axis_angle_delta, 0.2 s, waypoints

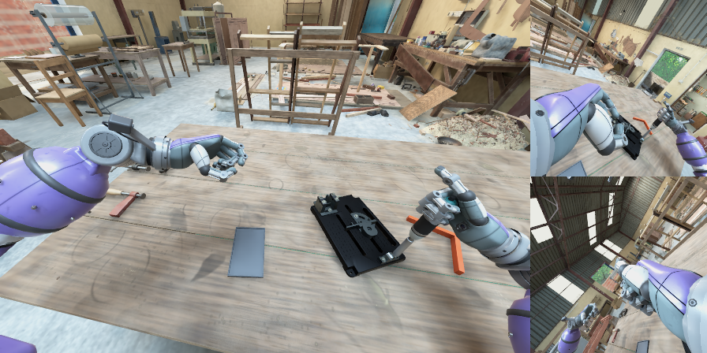R 438 -228 262, -18 97 15, 98 16 14, 0, tips 54 100 78, 22 36 60, 5 33 57, -12 29 52. L 442 111 287, -25 -87 -42, -96 29 -4, 5, tips 18 -33 106, 18 -62 108, 6 -43 74, -10 -40 66. Base. Head 10 42. Camera 181 15 519, 73 13 -67, 18 -98 0

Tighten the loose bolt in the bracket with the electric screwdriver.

right position: 0.0 -0.2 -0.2; rotation: -0.62 -0.59 0.51 0.2; thumb: 0.0 0.0 0.0; index: 0.0 0.1 0.0; middle: 0.0 0.3 -0.1; ring: 0.0 0.2 -0.2
left position: 0.0 -0.1 0.0; gripper: 0.5; thumb: 0.0 0.0 0.0; index: 0.0 0.1 0.0; middle: 0.0 -0.1 0.0; ring: 0.0 0.0 -0.1
base: 0.0 0.0 0.0
